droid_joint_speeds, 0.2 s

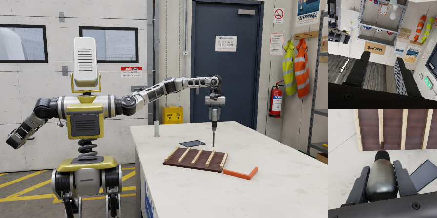R joints 131 58 56 67 -110 -96 -113, -30 -707 988, 0 0 -100, 34 94 0, 36. L joints 26 41 -21 111 -53 61 118, 399 72 971, 0 -100 1, 100 0 0, 40. Torso joints 307. Base. Camera -1422 -129 1301, 97 -19 -17, -20 -98 0

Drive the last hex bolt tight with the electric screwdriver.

[0.00, 0.00, 0.00, -0.01, 0.00, 0.00, 0.00, 0.77, 0.00, 0.00, 0.00, 0.00, 0.00, 0.00, 0.00, 0.64, 0.000, 0.000, 0.000, 0.00]
